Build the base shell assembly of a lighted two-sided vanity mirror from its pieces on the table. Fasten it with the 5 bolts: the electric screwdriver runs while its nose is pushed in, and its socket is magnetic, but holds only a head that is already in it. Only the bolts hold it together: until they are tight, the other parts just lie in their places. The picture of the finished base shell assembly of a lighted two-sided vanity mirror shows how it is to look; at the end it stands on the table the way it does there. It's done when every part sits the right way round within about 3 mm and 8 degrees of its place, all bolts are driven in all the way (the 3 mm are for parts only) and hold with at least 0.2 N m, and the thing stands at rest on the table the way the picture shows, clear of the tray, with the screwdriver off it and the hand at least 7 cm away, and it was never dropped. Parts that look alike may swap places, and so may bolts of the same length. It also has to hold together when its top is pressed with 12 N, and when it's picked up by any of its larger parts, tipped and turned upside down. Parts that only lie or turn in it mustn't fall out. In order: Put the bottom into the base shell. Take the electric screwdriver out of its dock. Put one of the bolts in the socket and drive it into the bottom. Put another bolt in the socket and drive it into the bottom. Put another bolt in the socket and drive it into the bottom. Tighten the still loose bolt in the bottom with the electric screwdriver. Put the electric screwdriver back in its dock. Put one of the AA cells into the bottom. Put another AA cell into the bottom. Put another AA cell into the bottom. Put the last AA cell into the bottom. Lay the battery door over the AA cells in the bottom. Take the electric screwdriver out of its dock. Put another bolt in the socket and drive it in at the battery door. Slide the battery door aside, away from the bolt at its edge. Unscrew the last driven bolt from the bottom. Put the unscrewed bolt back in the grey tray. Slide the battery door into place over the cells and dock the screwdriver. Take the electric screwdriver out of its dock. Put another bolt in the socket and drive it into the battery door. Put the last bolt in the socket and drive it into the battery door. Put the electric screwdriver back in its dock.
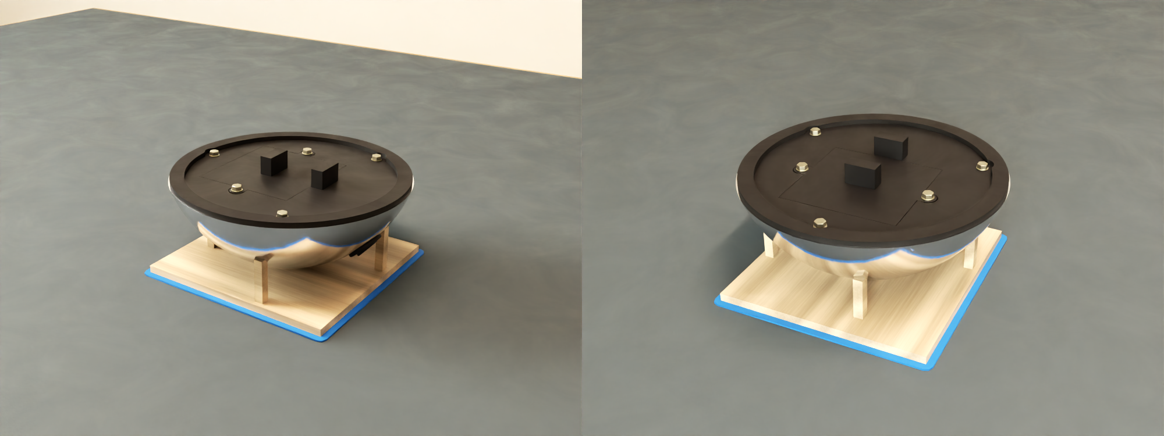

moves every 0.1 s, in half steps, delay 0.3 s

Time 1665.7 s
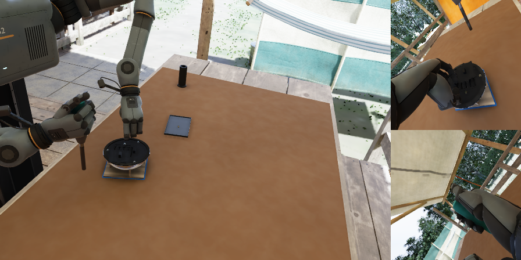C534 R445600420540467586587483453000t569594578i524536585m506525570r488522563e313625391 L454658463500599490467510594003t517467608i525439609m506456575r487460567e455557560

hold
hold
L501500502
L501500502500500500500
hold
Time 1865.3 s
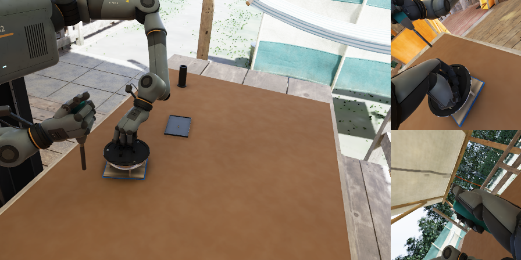C534 R445600420539467586587483454000t569594578i524536585m506525570r488522562e313624391 L453666465493599492540510591000t517462607i524447609m506456566r487458559e459576559

L499500503500464500500
R501498502 L499500503500464500500
L498500501500464500500
L498500501500468500500
L499500503500482500500
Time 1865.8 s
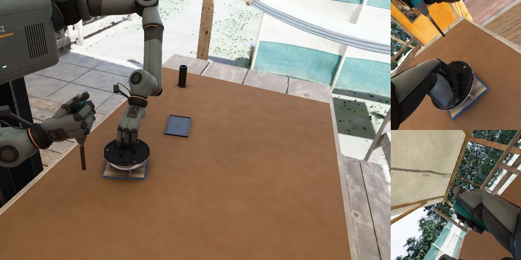C534 R444600420539467586587483453000t569594578i524536585m506525570r488522562e313624391 L453666465496599491507509599000t517462607i524447609m506456566r487458559e458570561

hold
L500500500
hold
hold
hold
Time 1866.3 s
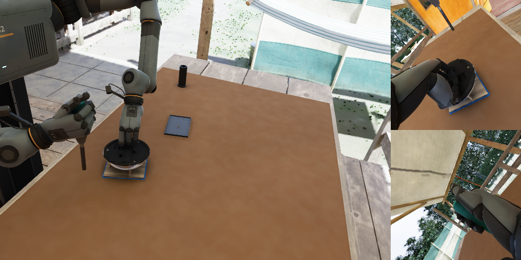C534 R445600420539467586587483453000t569594578i524536585m506525570r488522562e313624391 L452666464497599490488510599000t517462607i524447609m506456566r487458559e457563558

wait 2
Lt501499500i500503498
Lt500499500i500501500
Lt500501500i500499500
Lt500502500i500498500
Lt500503500i500497500
Lt500503500i500497500
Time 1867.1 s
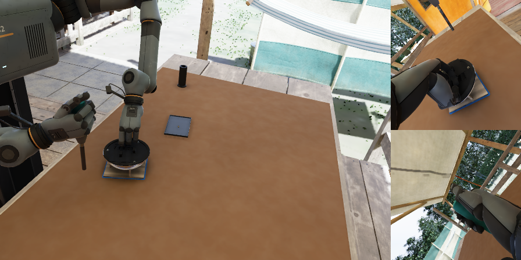C534 R445600420539467586587483453000t569594578i524536585m506525570r488522562e313624391 L452666464497599490489509599000t517462607i524447609m506456566r487458559e457563558

Lt500503500i500495500m500500502r500501502
Lm500500505r500501505
Lm500500506r500501505
Lm500500505r500500505
Lm500500504r500500503
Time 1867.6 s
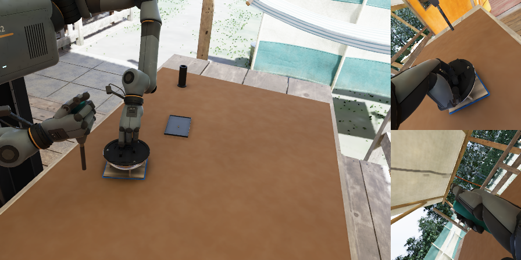C534 R445600420540467586587483453000t569594578i524536585m506525570r488522562e313624391 L452666464497599490489509599000t517466607i525443609m506456567r487459559e457563558

Lr500500502
L498498501
L498494501
L498490501
L500488500
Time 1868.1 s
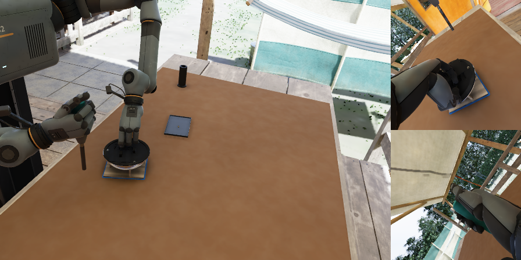C534 R445600420539467586587483453000t569594578i524536585m506525570r488522562e313624391 L452666464497599490489509599002t517467607i525440609m506456575r487460566e457563558

L500490500500506500500
L497494499500520500500
L498498501500532500500
L500500500500536500500
L502498499500538500500
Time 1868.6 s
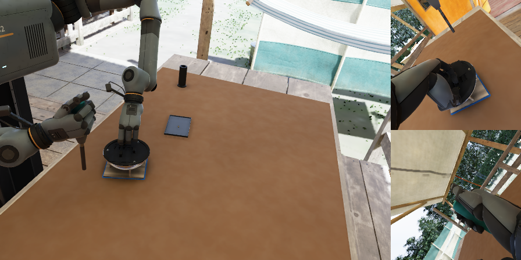C534 R445600420539467586587483453000t569594578i524536585m506525570r488522562e313624391 L452664464497599490490510599002t517467607i525440609m506456575r487460566e457562558

L500498500500536500500
L497500499500536500500
L497500499500538500500
L499500498500536500500
L500500500500536500500
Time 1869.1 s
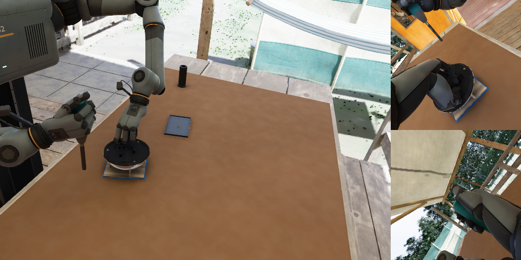C534 R445600420540467586587483453000t569594578i524536585m506525570r488522562e313624391 L453664465495600492523509597002t517467607i525440609m506456575r487460566e458571562

L498498501500536500500
L497500499501536502500
L497500499501536502500
L499500498500536500500
L499498498500536500500
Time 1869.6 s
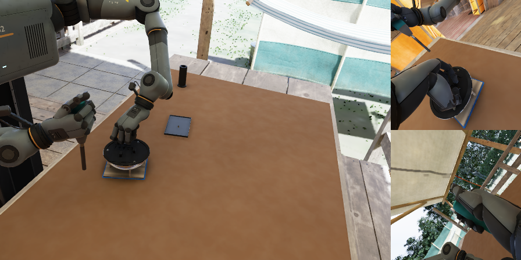C534 R445600420540467586587483453000t569594578i524536585m506525570r488522562e313624391 L454664465492600494555509583002t517467607i525440609m506456575r487460566e459576557

L497500499500536500500
L498500501500538500500
L498498501500536500500
L498498501502536499500
L498500501501536497500
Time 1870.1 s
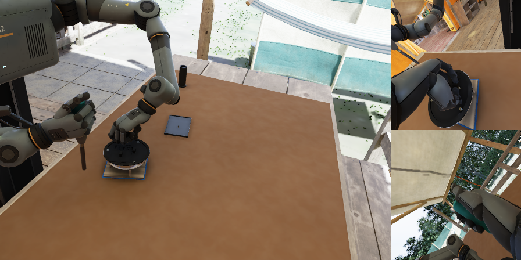C534 R445600420540467586587483453000t569594578i524536585m506525570r488522562e313624391 L454664465490599497579510560002t517467607i525440609m506456575r487460566e460579549

L498500501499536498500
L497500499500536500500
L497500499500536500500
L498500501502536499500
L498498501502538499500
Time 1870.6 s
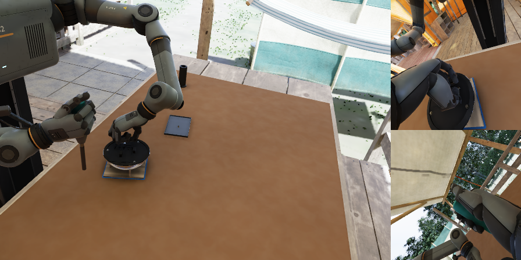C534 R445600420540467586587483453000t569594578i524536585m506525570r488522562e313624391 L455664465490600500595510529002t517467607i525440609m506456575r487460566e461581539

L498498501500536500500
L498500501500536500500
L499500503500536500500
L496500501502538499500e491492463
Re500492500 L498500501502536499500
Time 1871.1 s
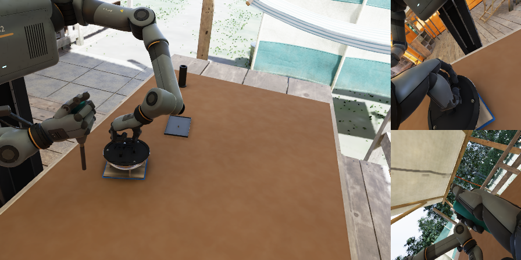C534 R445600420540467586587483453000t569594578i524536585m506525570r488522562e313624391 L455663464490599504599510495002t517467607i525440609m506456575r487460566e459582529

L498498501500536500500
L498498501499536498500
L497502503499536498500
L500498500500536500500
L498500501500536500500
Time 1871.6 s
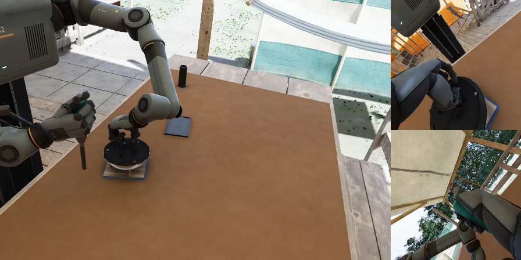C534 R445599419539467586587483453000t569594578i524536585m506525570r488522562e313623391 L456663463492599507592510462002t517467607i525440609m506456575r487460566e457580520

L496500501502538499500
L496498501502538499500
L496498501500536500500
L496498501500536500500
L494498502500536500500
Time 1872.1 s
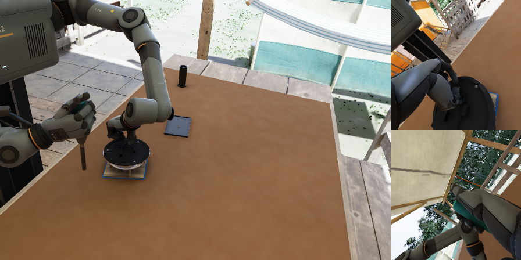C534 R445600420539467586587483453000t569594578i524536585m506525570r488522562e313623391 L456664463495599509573510432002t517467607i525440609m506456575r487460566e454579513

L494500502500536500500
L497498503499536498500
L496498506499536498500
L496498506500536500500
L496498506500536500500
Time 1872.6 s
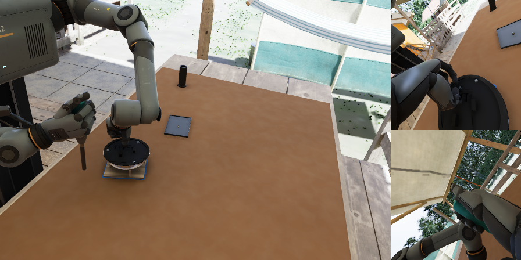C534 R445600420539467586587483453000t569594578i524536585m506525570r488522562e313623391 L455663462498599510546510412002t517467607i525440609m506456575r487460566e452576509

L496498506500538500500
L498498505500536500500
L498498505500536500500
L498500505500536500500
L500498506500536500500
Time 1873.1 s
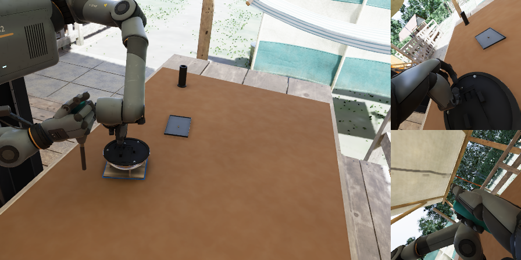C534 R445600420539467586587483453000t569594578i524536585m506525570r488522562e313623391 L453663463502599510513510401002t517467607i525440609m506456575r487460566e451571507

L500498506500536500500
L502498506499536498500
L502498506502536499500
L502498506500536500500
L501500504500530500500
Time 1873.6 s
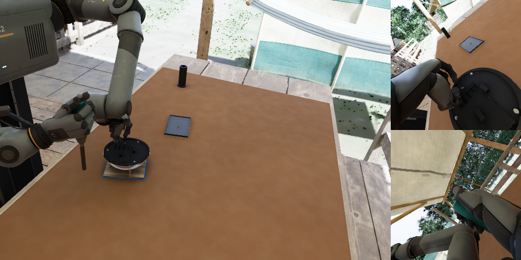C534 R445600420539467586587483453000t569594578i524536585m506525570r488522562e313623391 L453663463505600508479509403002t517467607i525440609m506456575r487460566e450566507

hold
hold
L500498500500500500500
hold
hold
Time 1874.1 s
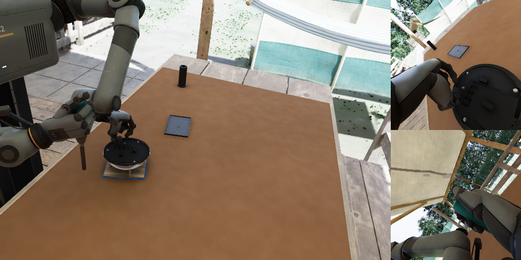C534 R445600420539467586587483453000t569594578i524536585m506525570r488522562e313623391 L453663464507599507453510412002t517467607i525440609m506456575r487460566e450562508

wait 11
L500500500
L502504495
L504508492
L505508490499502498500
L507508489
L504506494
